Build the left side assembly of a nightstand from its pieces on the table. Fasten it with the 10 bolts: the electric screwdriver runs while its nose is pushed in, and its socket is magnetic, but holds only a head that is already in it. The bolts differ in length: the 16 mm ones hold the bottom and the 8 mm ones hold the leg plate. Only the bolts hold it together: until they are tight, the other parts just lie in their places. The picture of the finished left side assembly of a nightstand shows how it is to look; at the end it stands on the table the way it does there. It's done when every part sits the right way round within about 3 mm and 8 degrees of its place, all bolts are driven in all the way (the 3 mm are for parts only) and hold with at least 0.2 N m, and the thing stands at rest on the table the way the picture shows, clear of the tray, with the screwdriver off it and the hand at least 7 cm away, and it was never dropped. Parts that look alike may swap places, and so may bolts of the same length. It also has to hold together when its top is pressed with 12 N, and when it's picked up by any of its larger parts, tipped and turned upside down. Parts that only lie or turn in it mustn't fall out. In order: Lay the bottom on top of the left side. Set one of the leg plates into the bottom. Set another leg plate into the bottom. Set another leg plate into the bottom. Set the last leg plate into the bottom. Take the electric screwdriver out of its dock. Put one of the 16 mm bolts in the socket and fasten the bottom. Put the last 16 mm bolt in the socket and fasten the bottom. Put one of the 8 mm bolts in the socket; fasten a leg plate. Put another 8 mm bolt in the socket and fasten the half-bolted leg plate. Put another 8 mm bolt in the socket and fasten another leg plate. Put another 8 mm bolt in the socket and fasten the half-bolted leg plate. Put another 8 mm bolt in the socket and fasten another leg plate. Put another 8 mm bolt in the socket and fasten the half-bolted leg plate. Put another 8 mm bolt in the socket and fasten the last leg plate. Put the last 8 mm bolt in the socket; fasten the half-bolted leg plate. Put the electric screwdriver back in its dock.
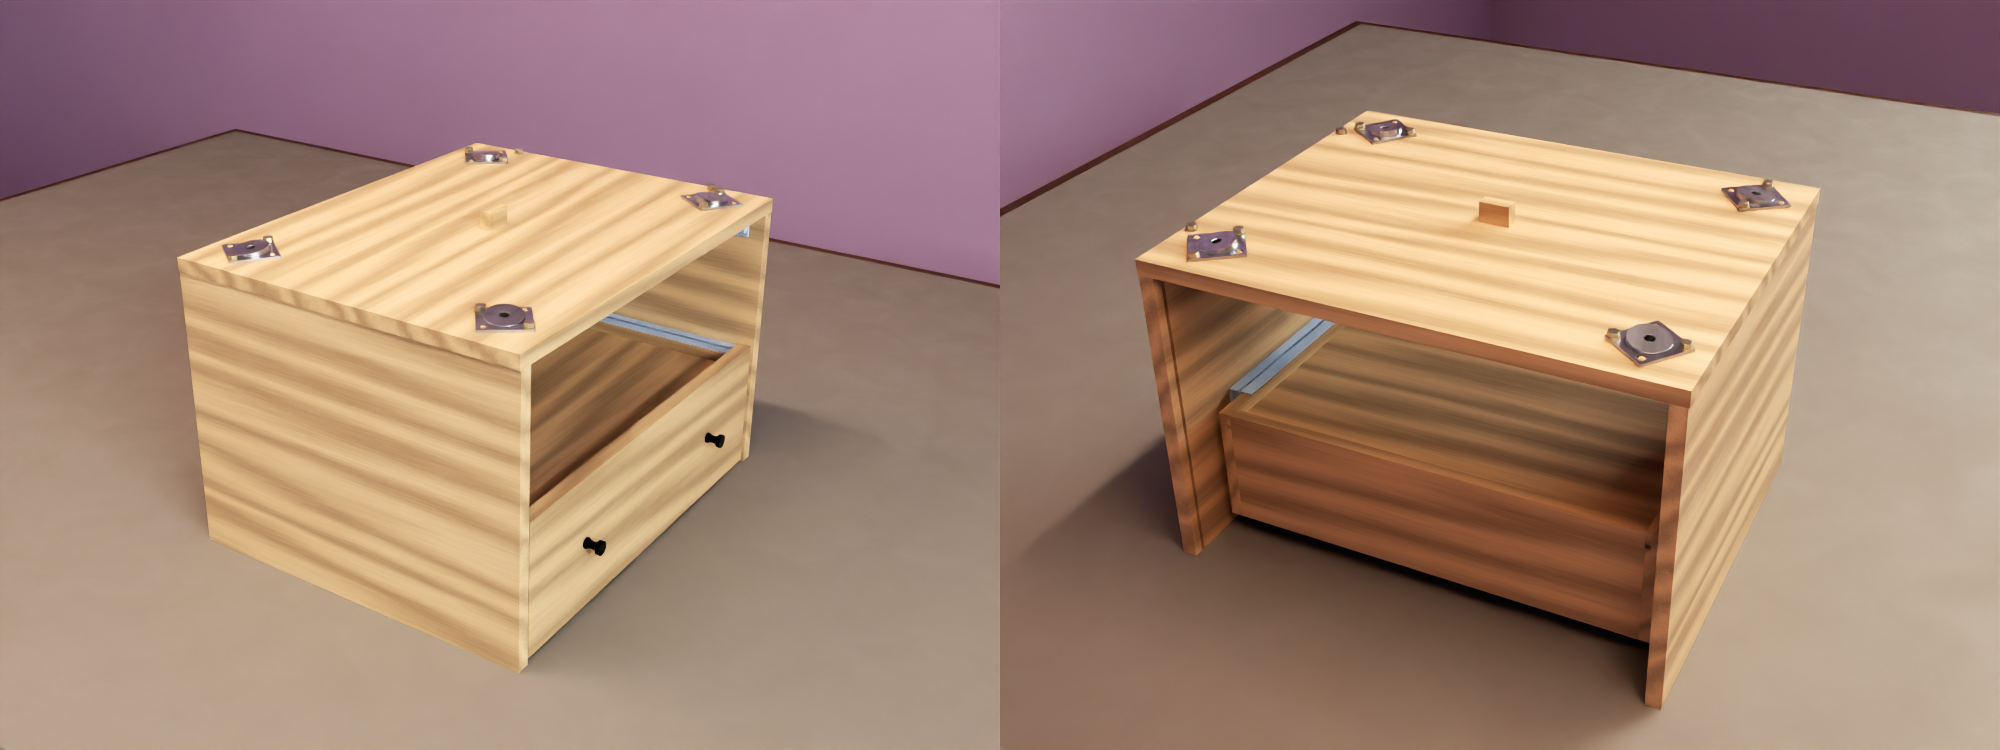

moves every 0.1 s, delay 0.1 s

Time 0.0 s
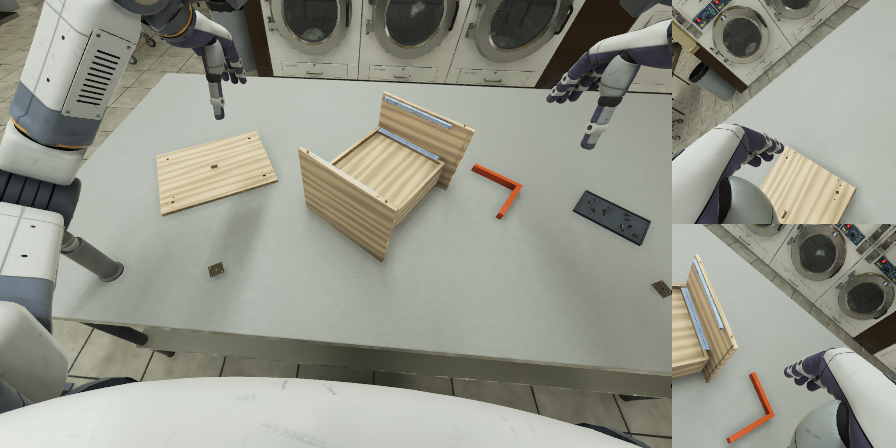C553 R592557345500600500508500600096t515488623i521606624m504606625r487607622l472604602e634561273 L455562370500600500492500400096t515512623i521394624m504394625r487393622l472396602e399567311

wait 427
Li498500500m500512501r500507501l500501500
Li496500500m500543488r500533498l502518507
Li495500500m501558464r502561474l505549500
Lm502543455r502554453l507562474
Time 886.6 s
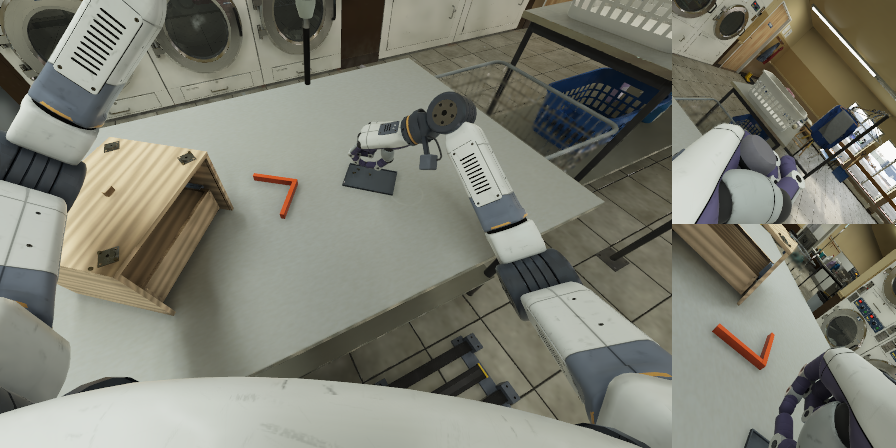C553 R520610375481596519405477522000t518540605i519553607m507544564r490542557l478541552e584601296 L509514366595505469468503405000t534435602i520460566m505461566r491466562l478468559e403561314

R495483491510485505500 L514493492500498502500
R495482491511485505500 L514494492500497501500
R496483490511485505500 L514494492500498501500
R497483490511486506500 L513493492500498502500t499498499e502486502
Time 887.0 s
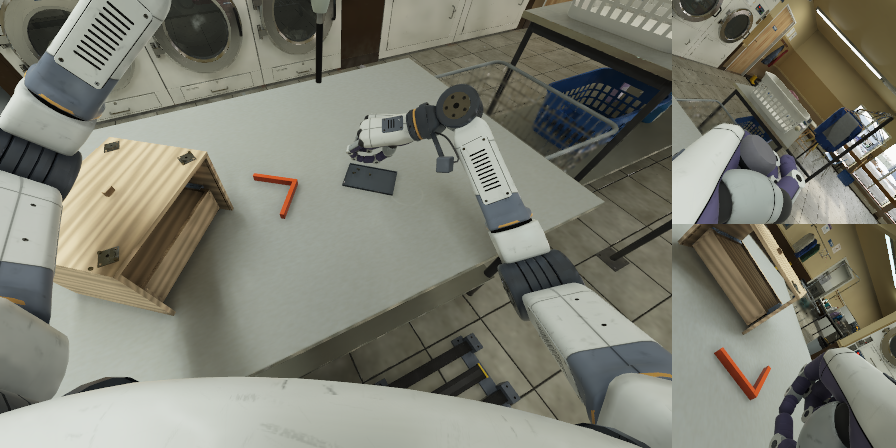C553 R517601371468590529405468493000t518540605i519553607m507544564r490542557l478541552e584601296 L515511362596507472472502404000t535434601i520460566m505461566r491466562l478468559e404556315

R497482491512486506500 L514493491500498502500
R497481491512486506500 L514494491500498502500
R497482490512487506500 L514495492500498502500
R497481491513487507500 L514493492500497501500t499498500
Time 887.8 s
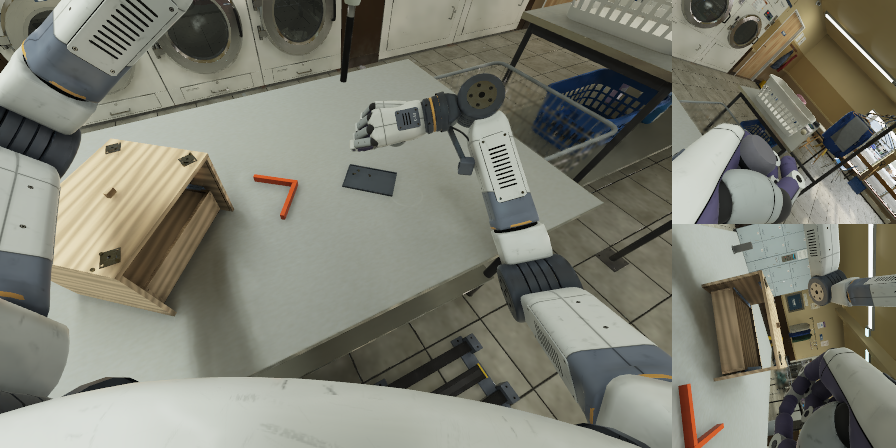C553 R514586364439568541423464447000t518540605i519553607m507544564r490542557l478541552e584601295 L527507356597509478478501403000t534435603i520460566m505461566r491466562l478468559e408547318

R499480489514489508500 L514493492500498501500t500498498
R499482489514489508500 L513494491500498501500
R500481489514490508500 L513495492500498502500l499490488
R501480488514490508500 L512495492500498502500
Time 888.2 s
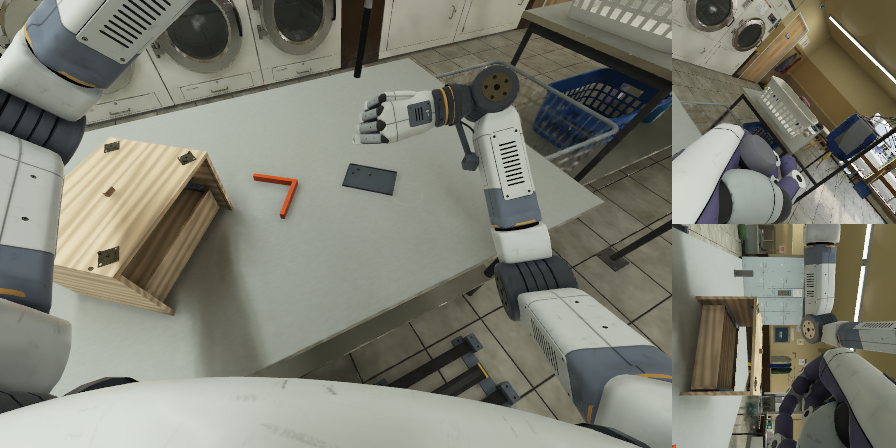C553 R513576359425551543437468429000t518540605i519553607m507544564r490542557l478541552e583602295 L532504353598510481481500402000t535435602i520460566m505461566r491466562l478468559e411544320

R502480487514491509500 L511495493500498501500t499498498
R503480487514491510500 L510498493500498501500
R503481488514491510500e499500500 L508501495i501493491
R503481488514491509500e506496501 L505503496500499501500
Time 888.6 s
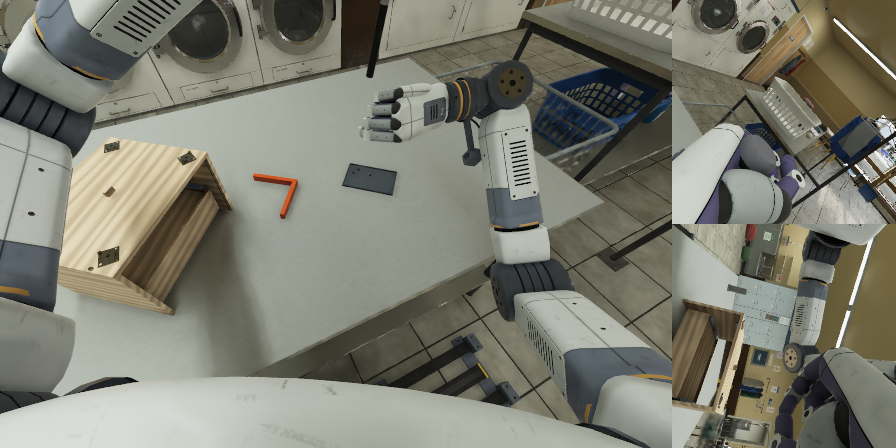C553 R513568354416534541450476417000t518540605i519553607m507544564r490542557l478541552e581603295 L536503350598511483483500401000t535434601i520460566m505461566r491466562l478468559e415542322

R503482489513492508500e507495501 L504504497500499501500
R502485491510494507500 L504504496
R501489493507495505500 L504504496t499498499l500490489
R500494496504497503500 L503505497500499501500
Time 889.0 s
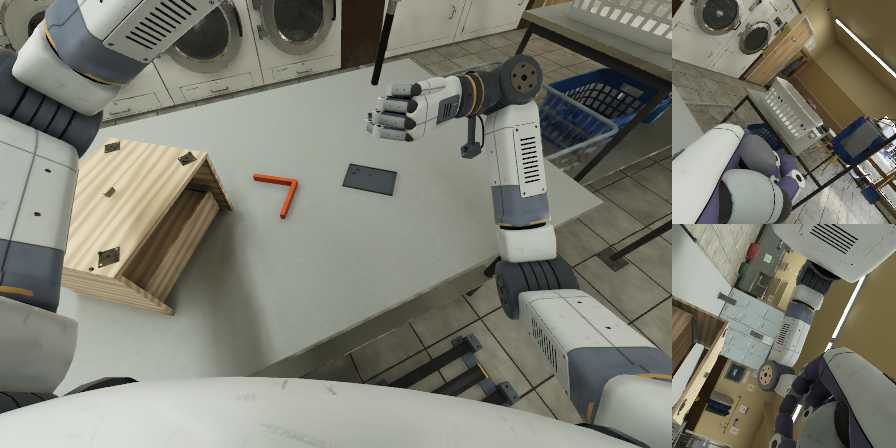C553 R514560349408515536462487408000t518540605i519553607m507544564r490542557l478541552e583602295 L539505349598512484484500401000t535434601i520460566m505461566r491466562l478468559e417542322

L501505499
L500506499e497500499
R500500500 L499506499500500501500t499498499
L499506499
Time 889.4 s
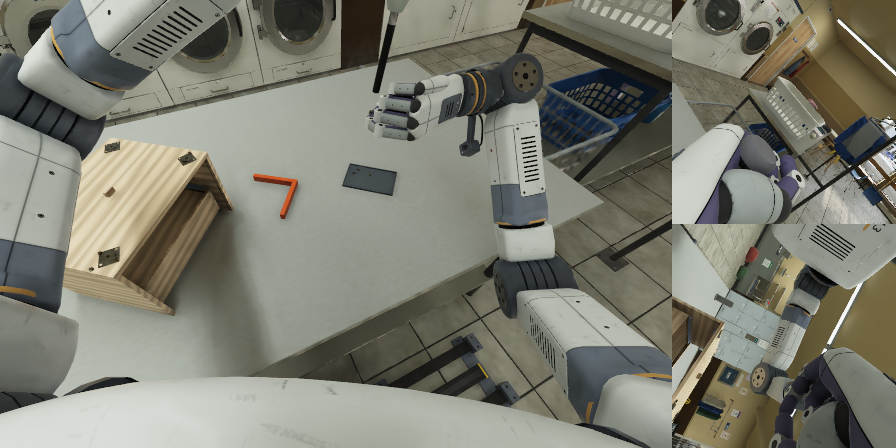C553 R514559349407513534464489407000t518540605i519553607m507544564r490542557l478541552e582602295 L539508348598512485485500401000t534434601i520460566m505461566r491466562l478468559e417543322

L500506499
L500506499
L500505499t500498499
L499504500
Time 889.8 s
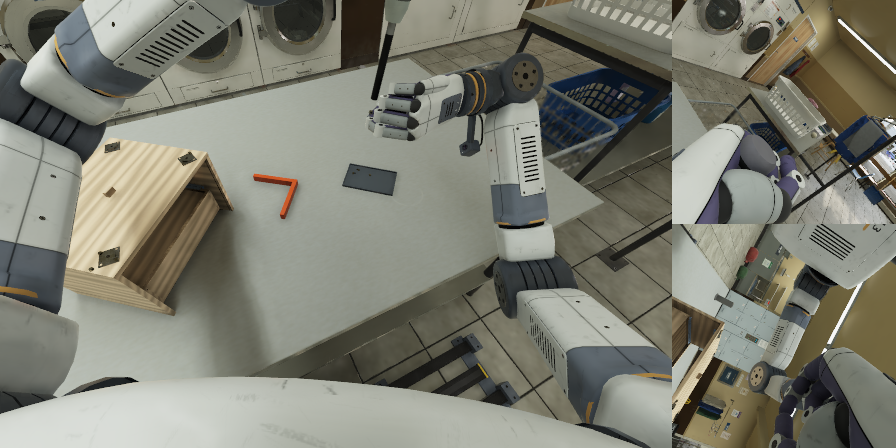C553 R514559349407513534464489407000t518540605i519553607m507544564r490542557l478541552e582602295 L539510348598512485485500401000t534435602i520460566m505461566r491466562l478468559e416545322

L499503500
L499503499t499498499
L500504499
L500503499
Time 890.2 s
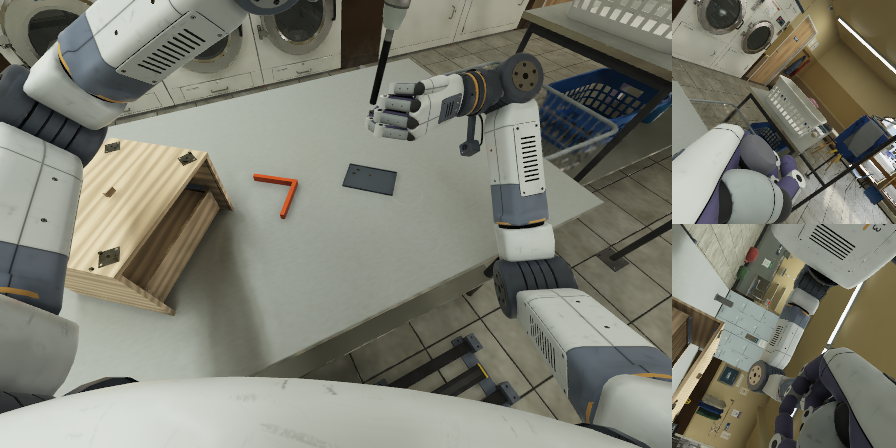C553 R514559349407513534464489407000t518540605i519553607m507544564r490542557l478541552e582602295 L539512348598512485485500401000t535435602i520460566m505461566r491466562l478468559e416546322

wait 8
Lr498490492
Ll499490489
hold
hold
Lr499490492
hold
hold
hold
hold
hold
hold
hold
Lt499498498
hold
hold
Lr499490492l500490489
Li500493491
hold
hold
Lt500498499
hold
Lt500498500
hold
hold
Li501493490
Lt499498498
hold
hold
hold
Ll499490489
hold
hold
hold
hold
L500500500i501493490
L499502499
L499505499
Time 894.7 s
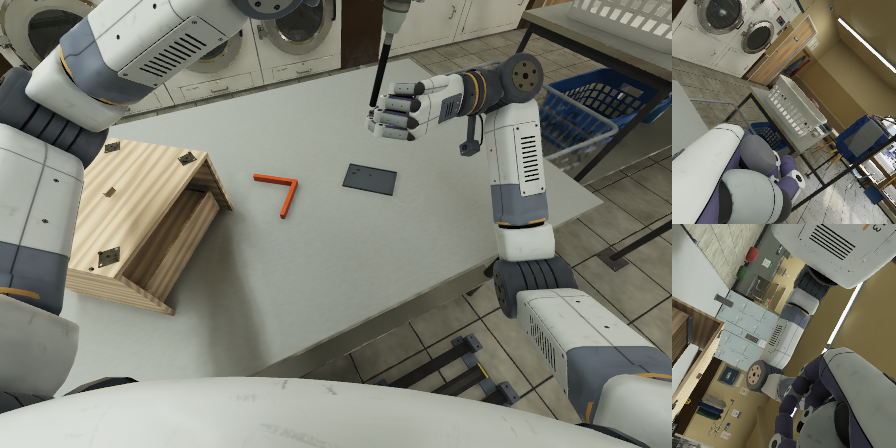C553 R514559349407513534464489407000t518540605i519553607m507544564r490542557l478541552e582602295 L539513348598512485485500401000t535435602i520460566m505461566r491466562l478468559e416546322

L499505499
hold
L500501499
L500501499
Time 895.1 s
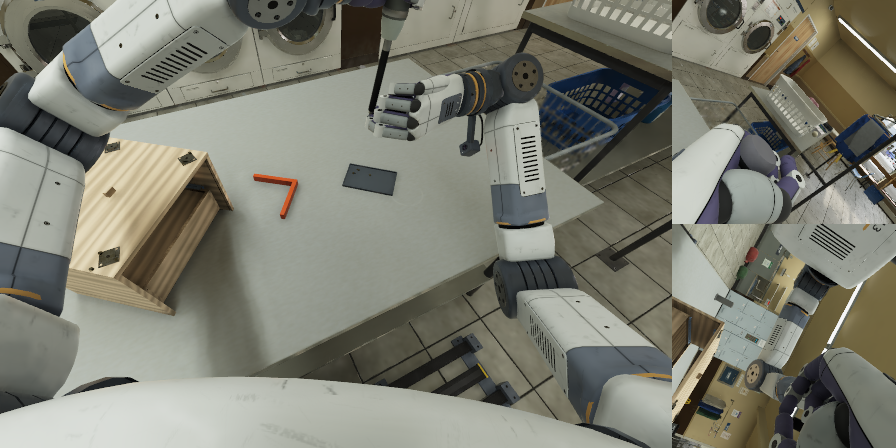C553 R514559349407513534464489407000t518540605i519553607m507544564r490542557l478541552e582602295 L538514347598512485485500401000t535435602i520460566m505461566r491466562l478468559e415548322

hold
R500499500501498500500
R500499500501492501500 L500500500
R500499501502486501500e500485513
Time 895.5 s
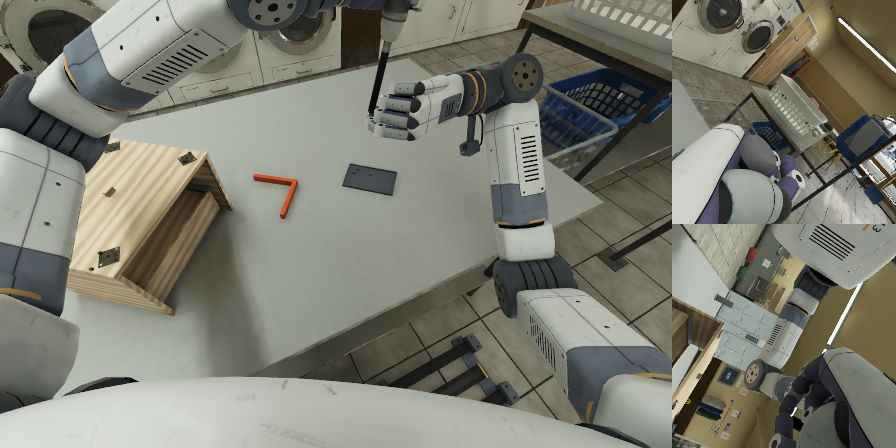C553 R514559349407513533465489407000t518540605i519553607m507544564r490542557l478541552e582602296 L538515347598512485485500401000t535435602i520460566m505461566r491466562l478468559e415548322

R500500501502484501500t499503498e504479515 L499501500
R501500502502486501500e506479513
R500500500501496501500e511489503 Ll500490489
R500499499499506499500
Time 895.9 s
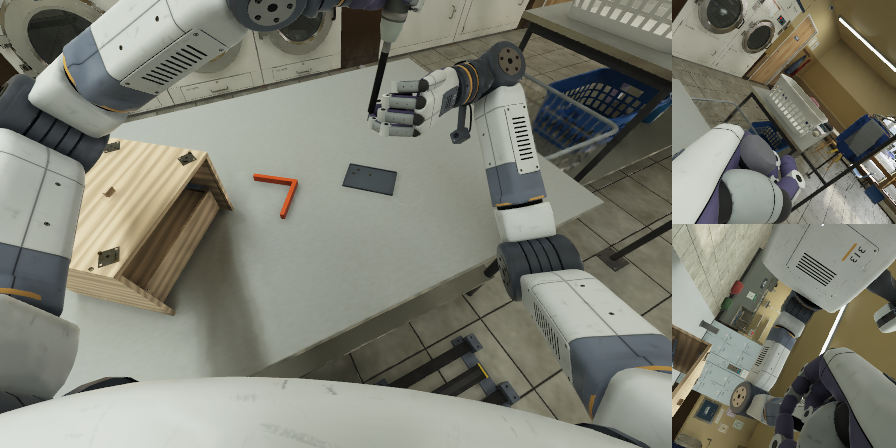C553 R514559348402510514485491402000t517540605i519553607m507544564r490542557l478541552e582594301 L538515347598512485485500401000t535435602i520460566m505461566r491466562l478468559e415548321

R501499498498512499500
R501499499498513499500
R500500499499511499500 L500501500i502493491r499490491
R500500500499508500500
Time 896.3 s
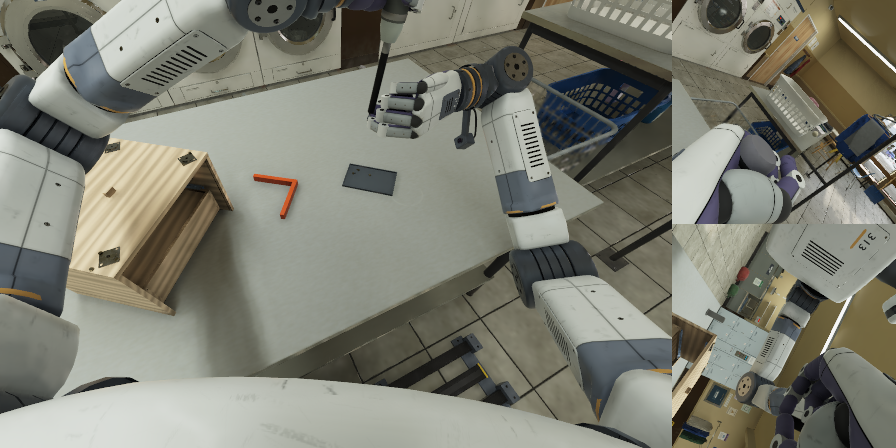C553 R514559349404512526472490404000t517540605i519553607m507544564r490542557l478541552e587597298 L538515347598512485485500401000t535435602i520460566m505461566r491466562l478468560e415548322

R500499500500501500500
R500499500501496501500
R500499500501496501500 Li501493491
R500500500500498500500
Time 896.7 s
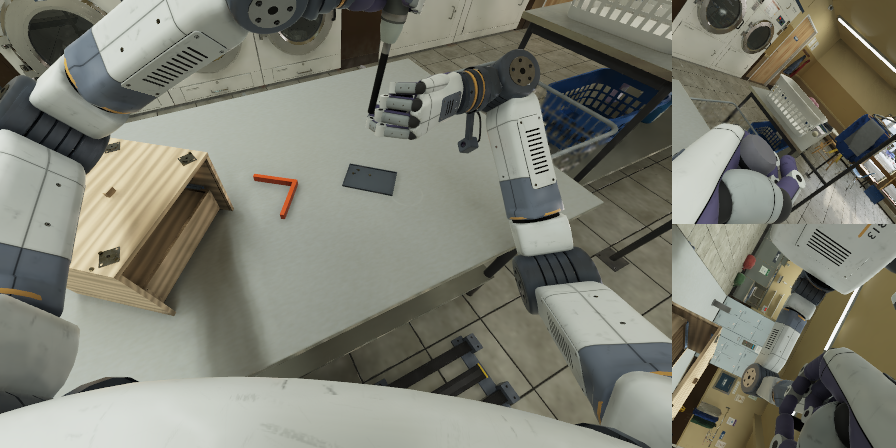C553 R514559349405512530469490405000t517540605i519553607m507544564r490542557l478541552e588598296 L538515347598513485485500401000t535435602i521460566m505461566r491467562l478468559e415548322

L500498500i500493491
L501497500l499490489
L501495499
L501494499r499490492
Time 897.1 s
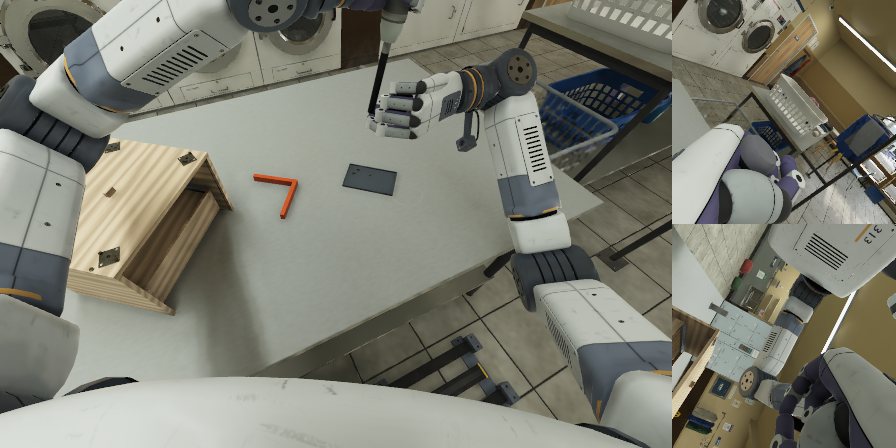C553 R514559349405512528471490405000t517540605i519553607m507544564r490542557l478541552e588597297 L538515347598513485485500401000t535435602i520460566m505461566r491467562l478468560e415548322

L500493500
Rt501503499 L500494500
hold
Rr500501500
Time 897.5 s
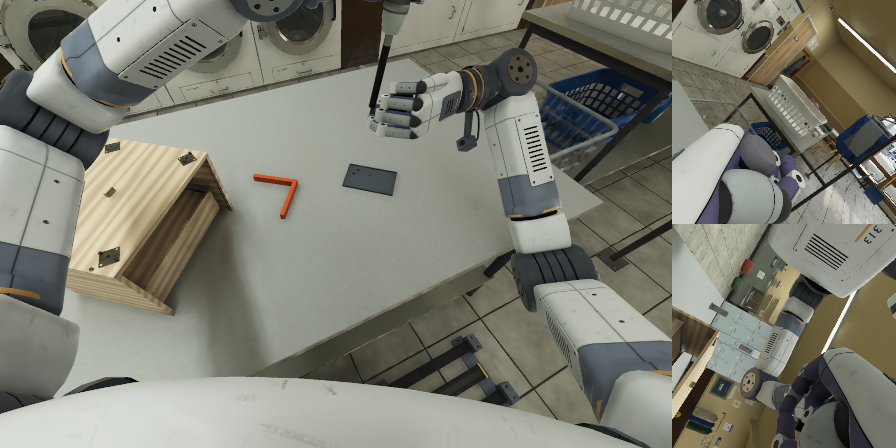C553 R514559349405512528471490405000t517541605i519552607m507544563r490542557l478541552e588597297 L538513347598512485485500401000t535435602i520460566m505461566r491466562l478468559e416547322

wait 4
Rr500500499
hold
hold
Li501493490
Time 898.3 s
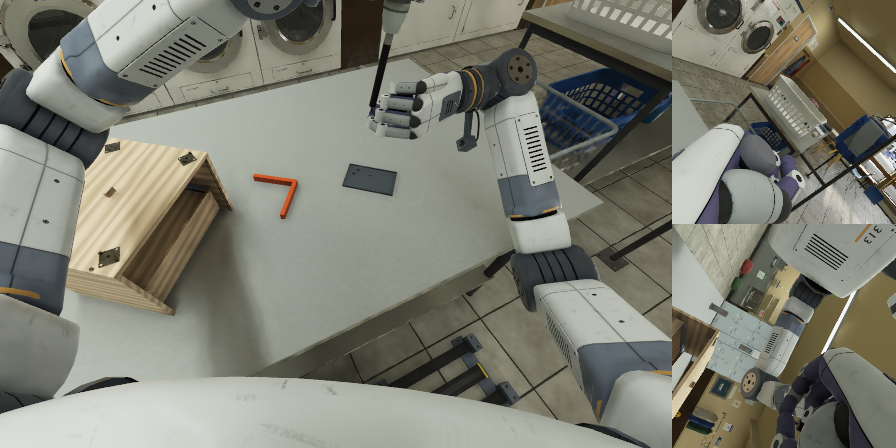C553 R514559349405512528471490405000t517541605i519552607m507544563r490543556l478541551e588597297 L539513347598512485485500401000t535435602i520460566m505461566r491466562l478468559e416547322

hold
hold
hold
hold
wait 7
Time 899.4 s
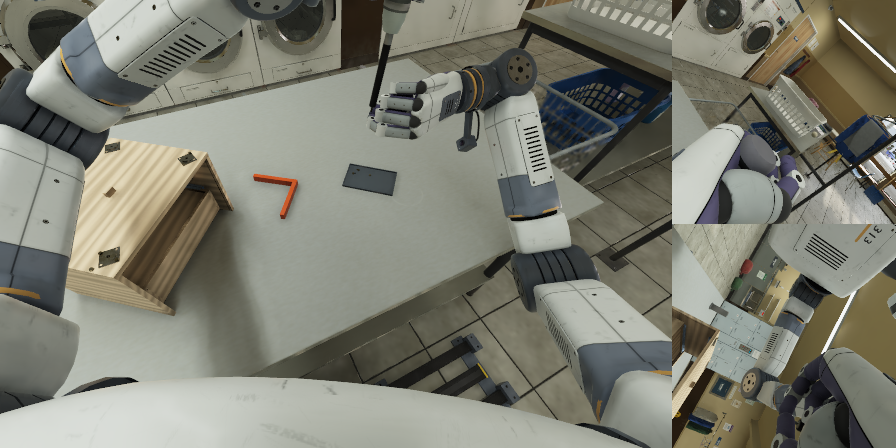C553 R514559349405512528471490405000t517541605i519552607m507544563r490543556l478541551e588597297 L539513347598512485485500401000t534435601i520460566m505461566r491466562l478468559e416547322

Lt499499498
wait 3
Lt499499500
hold
hold
Lt500498500r498490492
hold
hold
Ll500490488
hold
Lr499490492
hold
Lt499498498
hold
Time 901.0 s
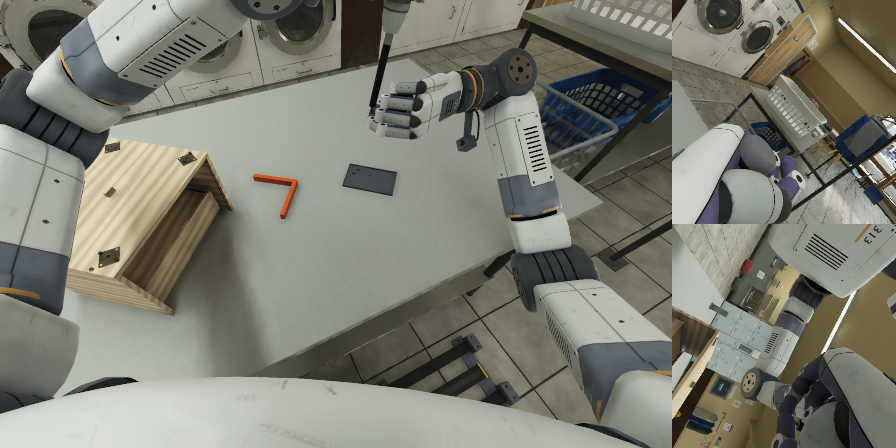C553 R514559349405512528471490405000t517541605i519552607m507544563r490543556l478541551e588597297 L539513347598512485485500401000t534435602i520460566m505461566r490466562l478468559e416547322

hold
hold
Ll499490489
hold
Li501493491
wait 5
Lr499490492
hold
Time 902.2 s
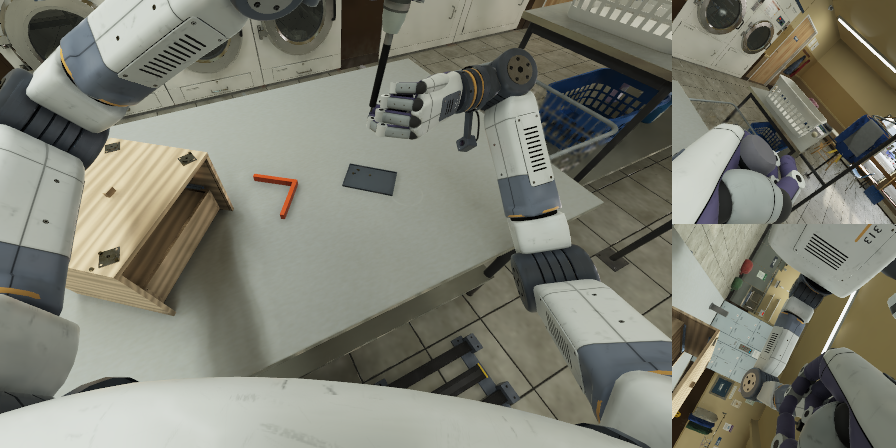C553 R514559349405512528471490405000t517541605i519552607m507544563r490543556l478541551e588597297 L539513347598512485485500401000t534435602i520460566m505461566r490466562l478468559e416547322

hold
hold
Lt500498499
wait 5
Li500493491
Ll500490489
Lt499498499
hold
hold
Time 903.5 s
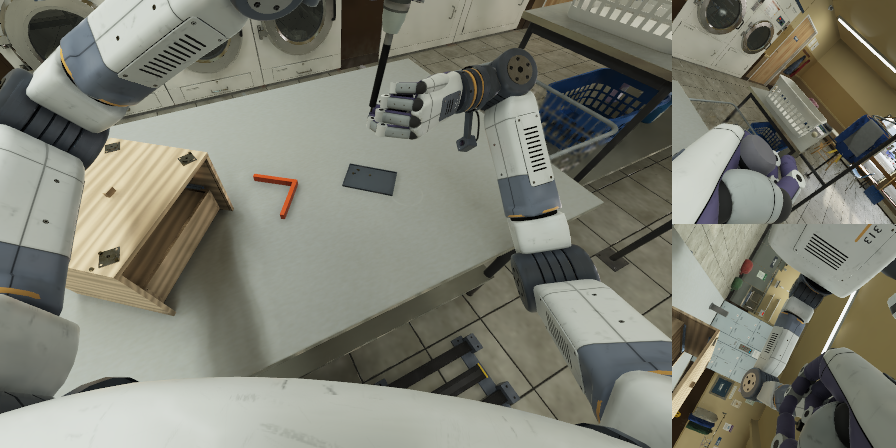C553 R514559349405512528471490405000t517541605i519552607m507544563r490543556l478541551e588597297 L539513347598512485485500401000t534435602i520460566m505461566r491466562l478468559e416547322

hold
hold
hold
Li501493490
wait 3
Lr499490491
hold
hold
Ll499490489
hold
hold
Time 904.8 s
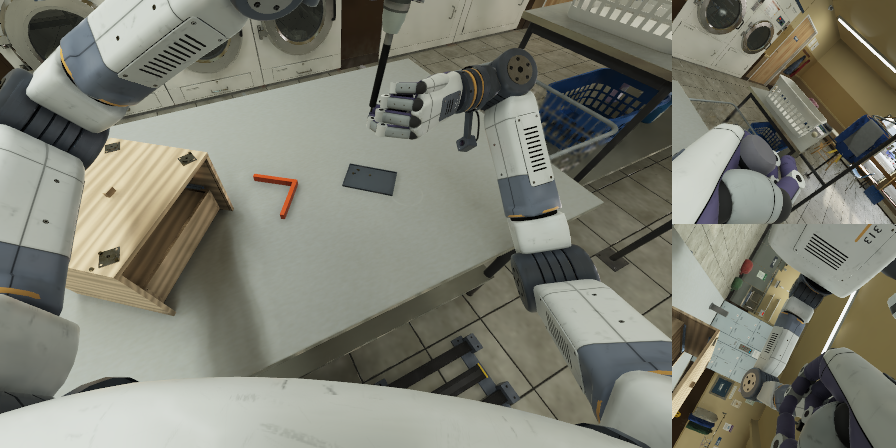C553 R514559349405512528471490405000t517541605i519552607m507544563r490543556l478541551e588597297 L539513347598512485485500401000t534435602i520460566m505461566r491467562l478468559e416547322

hold
Lr499490492
Li501493490
hold
hold
hold
hold
Lt499498498
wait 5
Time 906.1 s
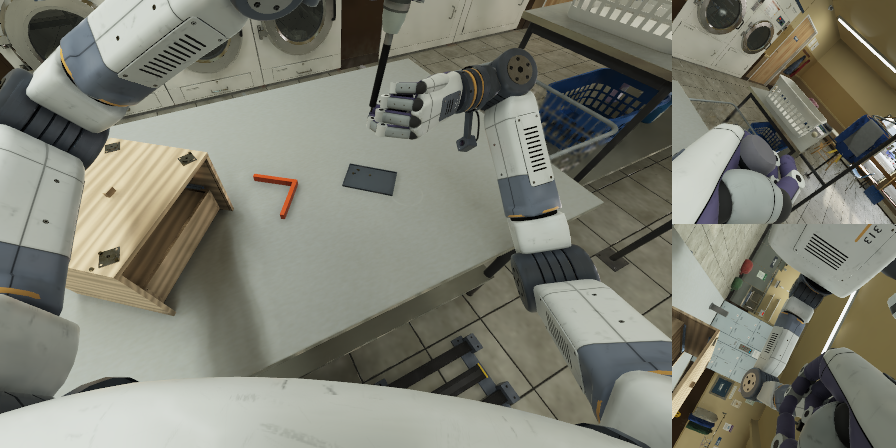C553 R514559349405512528471490405000t517541605i519552607m507544563r490543556l478541551e588597297 L539513347598512485485500401000t534434601i520460566m505461566r491466562l478468559e416547322

hold
hold
Lt500498499
hold
R503500499t501502499i500498499m500500501r500500501 L500497500t500498500
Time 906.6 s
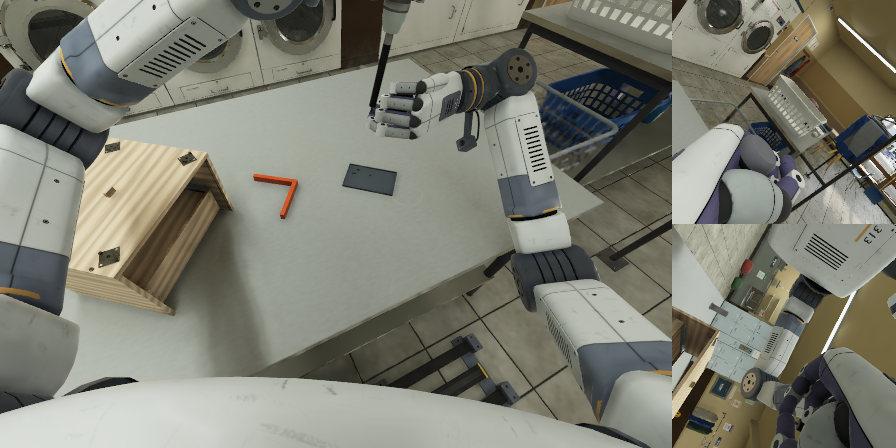C553 R514559349405512528471490405000t517541605i519552607m507544563r490543556l478541551e588597297 L539513347598512485485500401000t535434601i520460566m505461566r491466562l478468559e416547322

R509499497t501498500i500502500m500500504r500500503l501499503 L500491500l500490489
R513500497498501499500t501493501i499507501m500499504r500499504 L493489501
R512504499495502496500t501491502i499509501m500499508r500498507l501498506 L480492503501501500500
R506510502491504493500r500499503 L465499505500503500500t499498498
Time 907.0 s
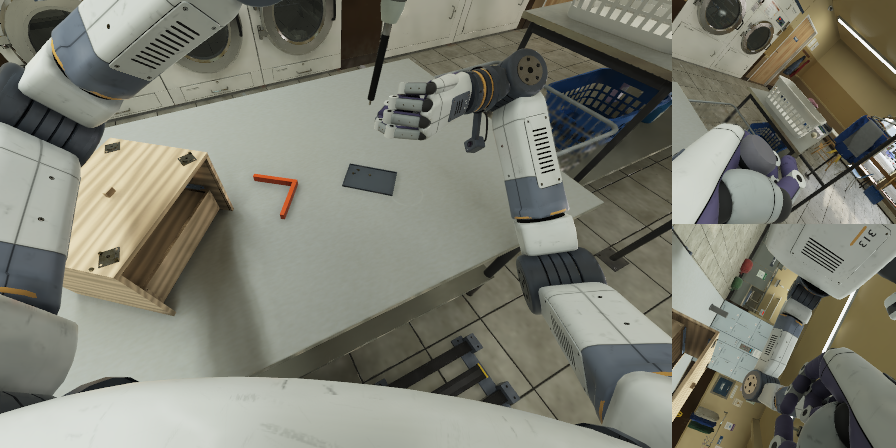C553 R518559348405513529470488405000t518537605i519557607m507544567r490542560l479540554e589597296 L537510348598512485485500401000t535435603i520460566m505461566r491466562l478468559e415545322

R498515506488505490500r500500502l500499504 L453505506500504499500e458508479
R493519508486506489500t500499500m500500502r500500502 L447509506500503499500
R493520509486506489500m499500502 L445511507501503499500
R494520509485506489500r500500502l500500501 L446511506501504499500
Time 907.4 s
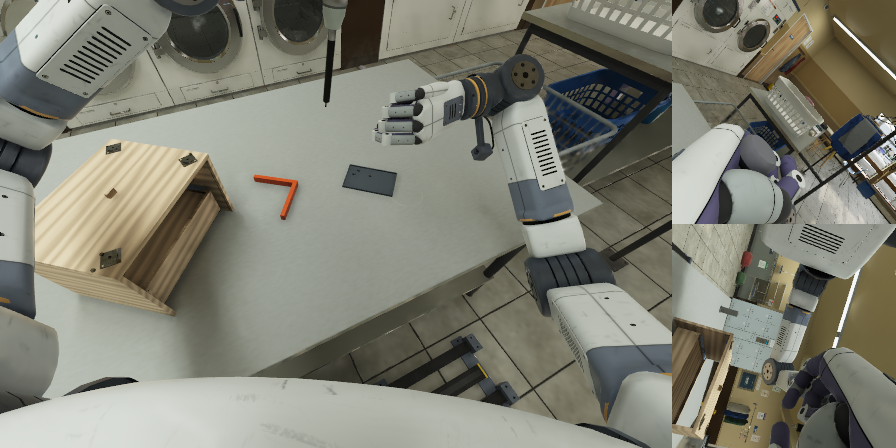C553 R518567350411532532460477411005t518532607i518562608m507543573r490541564l479539559e593597295 L517513350598510481481500402000t535435602i520460566m505461566r491466562l478468559e400549314

R494518509485506489500r500499501 L447510506501504499500
R493518510486507488500 L446511507500504499500i502493491
R494518509486508489500 L446511507500504499500l499490489
R495518508486508489500 L446511506501505499500
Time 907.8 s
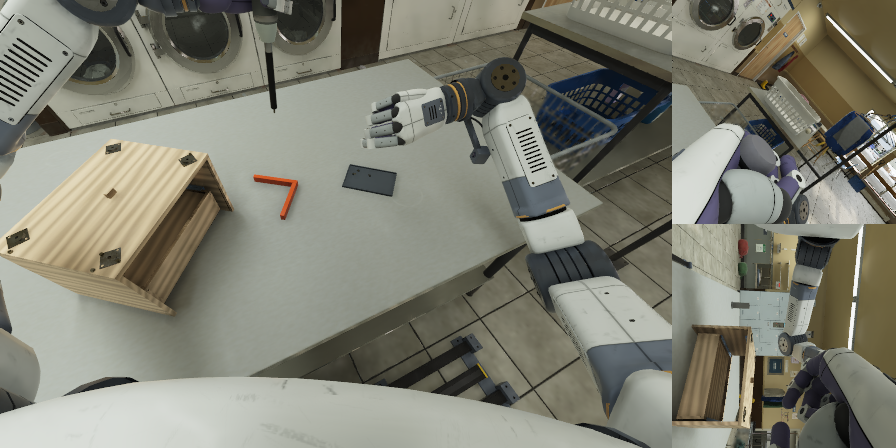C553 R515576355420552531448467421005t518532607i518562608m506543574r490540566l479539560e593595296 L495517353597508476476501403000t535435602i521460566m505461566r491466562l478468559e386557301

R496518508486508490500 L446511507501505499500i501493491
R496518508486509490500 L447512507500504499500
R496518507486509490500 L447512508500504499500
R496517507487509489500 L447511507501504499500e490508482
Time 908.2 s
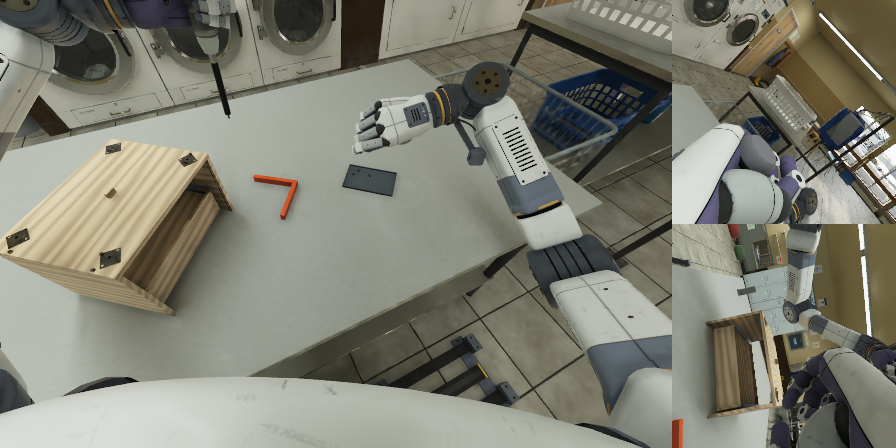C553 R514584358433569527434461436005t518532607i518562608m506543574r490540566l479539560e593593298 L472522355596506471471502404000t535435602i521460566m505461566r491466562l478468559e379565290

R496517507487509489500 L447510507501504499500i500493491
R497518508487510490500 L447511506500504499500
R497517507487511490500e501494504 L448511506500505499500
R498517507487511490500 L447512506501505499500
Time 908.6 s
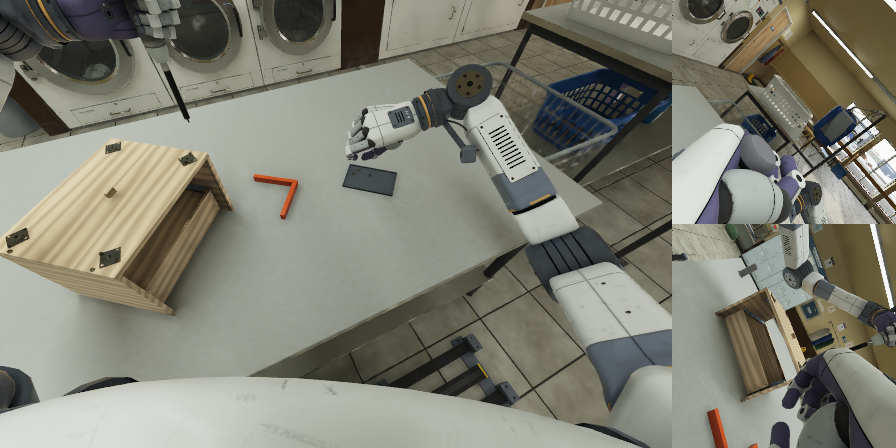C553 R513592361448583520420461454005t518532607i518562608m506543574r490540566l479539560e592591300 L450526358594504467467503406000t535435602i520460566m505461566r491466562l478468559e375567283

R499516506488511491500 L447513506501504499500e503509502
R499516505488512491500 L447513507500504499500
R499516506489512491500 L448513507500505500500r498490492e510507513
R499516507489512491500 L448512507500505500500
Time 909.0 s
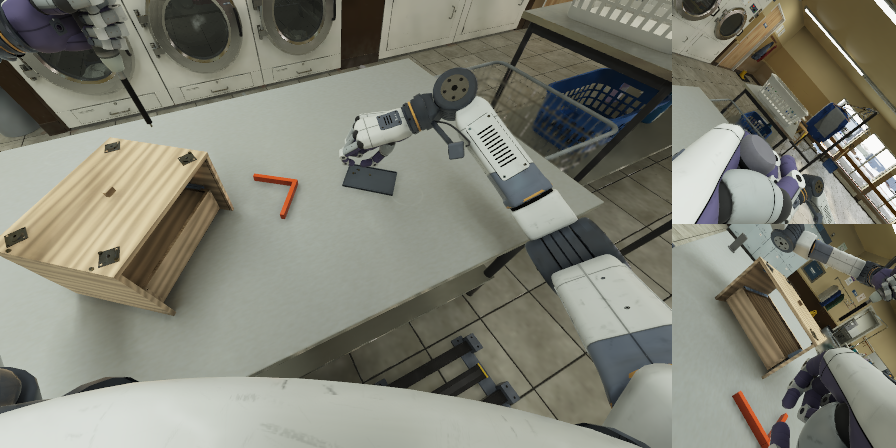C553 R513598363461591513410465472005t518532607i518562608m506543574r490540566l479539560e592588301 L430530360593503463463505407000t535435602i520460566m505461566r491466562l478468559e375570283

R499516507489512491500 L448513507500504499500
R499515506489513491500 L451512506500504499500
R499515506489514491500 L456514506500504500500r499490492
R499515506490514491500 L468517504500504500500
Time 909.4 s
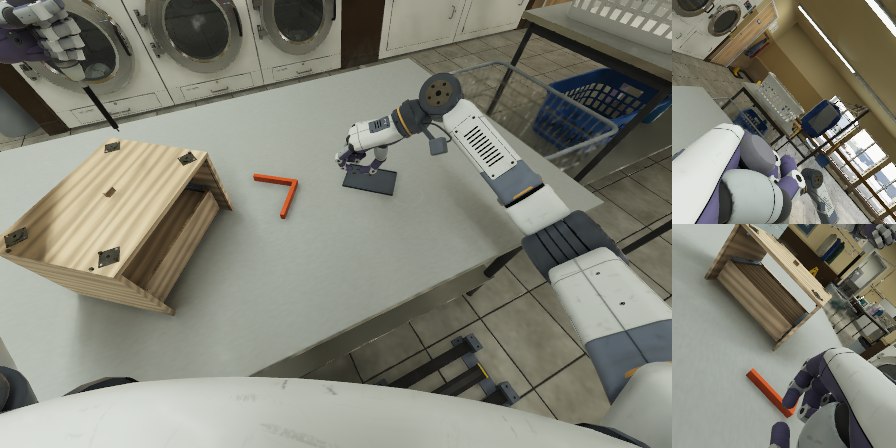C553 R513606365476597502403477497005t518532607i518562608m506543574r490540566l479539560e591586303 L406536362591501458458506410000t535435602i520460566m505461566r490466562l478468559e379569289

R500515506491514491500 L481519503
R501514506491515492500 L492520501
R501513506491515492500 L498517500
R501513506492515492500 L501511499
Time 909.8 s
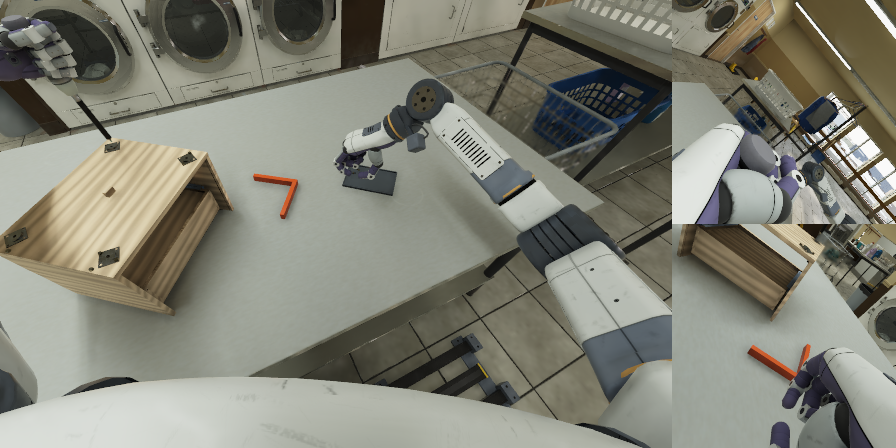C553 R513612368488599491403490521005t518532607i518562608m506543574r490540566l479539560e589585304 L398543363590500455456506411000t535435602i520460566m505461566r490466562l478468559e382566294

R501513506492515492500 L501505500
R501513506493516492500
R502512507494516492500e497494504 Li501493491
R503512508494517492500
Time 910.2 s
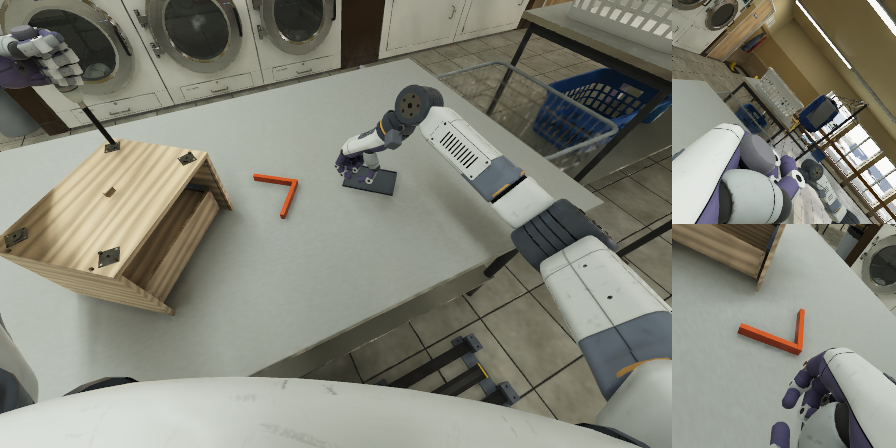C553 R514617370496598482409504542005t518532607i518562608m506543574r490540566l479539560e586584306 L398546363589500455455506411000t535435602i520460566m505461566r490466562l478468559e382567294

R503512508495517492500
R502512507496517493500
R502511508496517493500
R503511508496518493500
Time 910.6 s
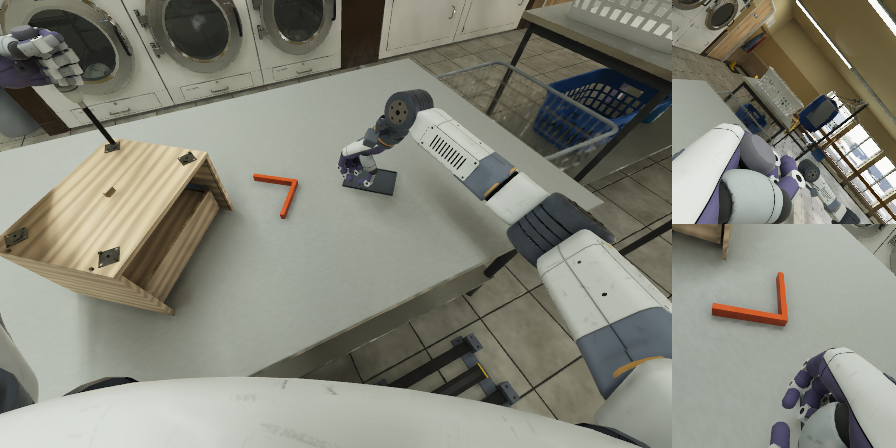C553 R515623373502597475424517562005t518532607i518562608m506543574r490540566l479539560e584582307 L398546363589500455455506411000t535435602i520460566m505461566r490466562l478468559e382567294

R503511509497518493500 Lr499490492
R504511509498518493500
R504509509499518494500
R504509509500518494500
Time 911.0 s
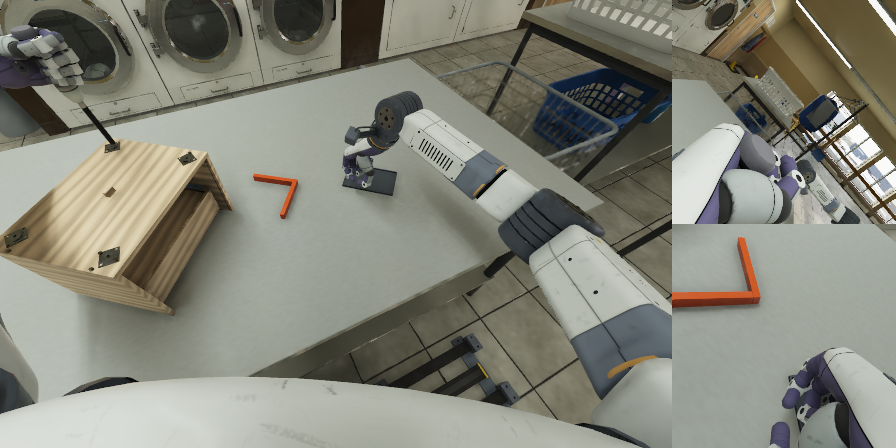C553 R517627377504595470444527579005t518532607i518562608m506543574r490540566l479539560e581581309 L398546363589500455455506411000t535435602i520460566m505461566r491466562l478468559e382567294

R504508510501518494500
R504508510501518494500
R505507511501519494500
R506507511502519495500 Ll500490489
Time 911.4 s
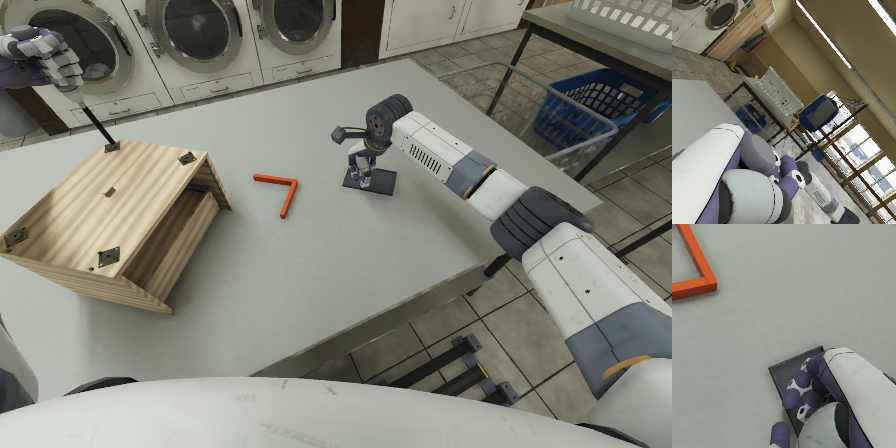C553 R519631381503595469469530590005t518532607i518562608m506543574r490540566l479539560e578581310 L398546363589500455455506411000t535435602i520460566m505461566r491466562l478468559e382567294

R506506511503518495500 Lt499499499
R506505511504518495500e493496503
R506504512506518495500 Lm500494491
R506503512507518496500
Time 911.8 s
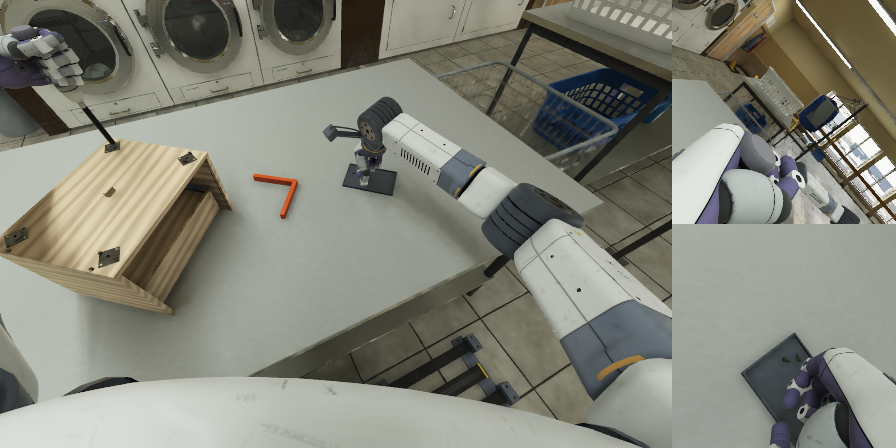C553 R521633386502596473497527596005t518532607i518562608m506543574r490540566l479539560e574580311 L398546363589500455455506411000t534435602i520460566m505461566r491466562l478468559e382567294

R506504512507517497500
R507504513508517497500
R508504513509517497500
R507503513510516497500
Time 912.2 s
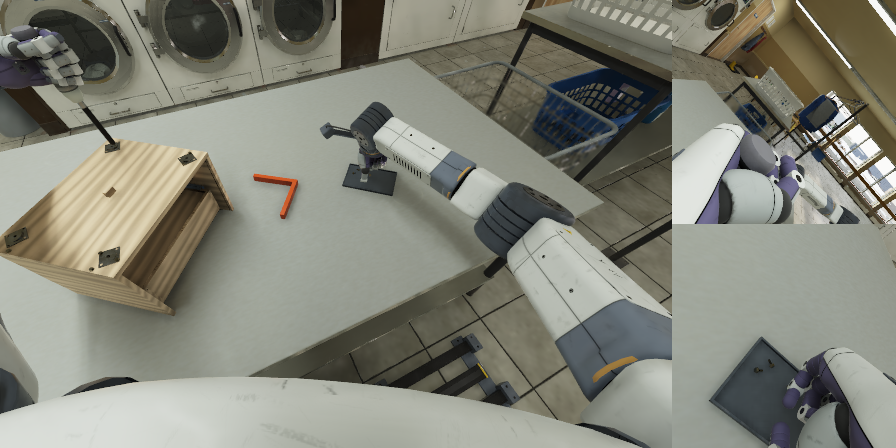C553 R524635392501599483522516596005t518532607i518562608m506543574r490540566l479539560e572580311 L398546363589500455455506411000t534435601i520460566m505461566r491466562l478468559e382567294

R507503514511516497500
R507503513511516497500
R506502512510515498500
R505504511508513498500
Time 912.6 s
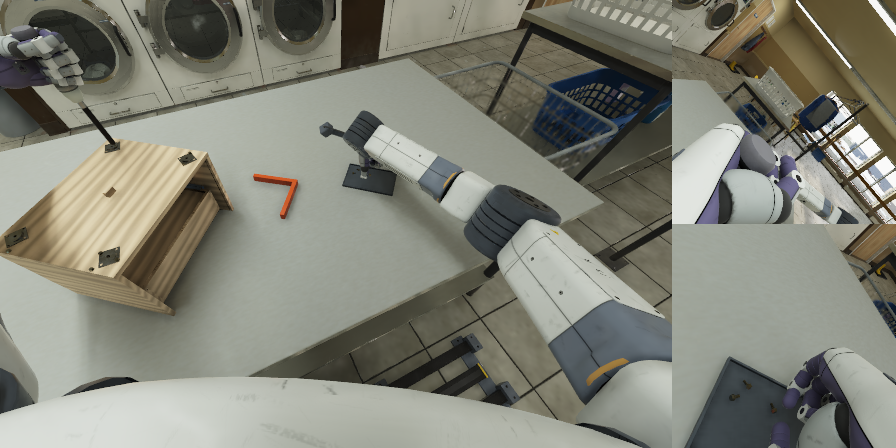C553 R526636397502600496542503591005t518532607i518562608m506543574r490540566l479539560e568581311 L398546363589500455455506411000t534435602i520460566m505461566r491466562l478468559e382567294

R504508508506510498500
R503511505504506499500
R502512502
R501511500501501500500 Lt499498500l499490489
